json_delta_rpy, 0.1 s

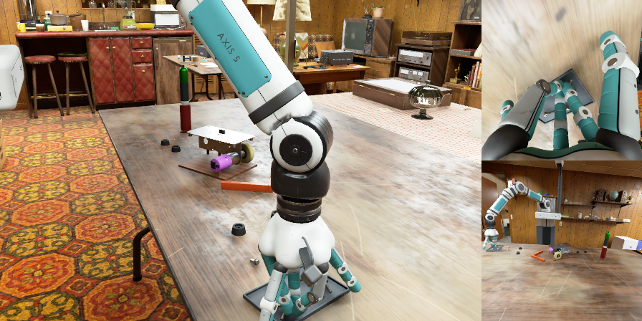R 507 -426 25, 0 -1 -100, -25 97 -1, 0, tips 0 -7 147, 89 -29 145, 6 3 150, -6 3 150, -100 -32 140. Base. Camera 230 -858 437, 38 86 -35, 92 -40 0

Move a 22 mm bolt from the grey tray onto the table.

{}
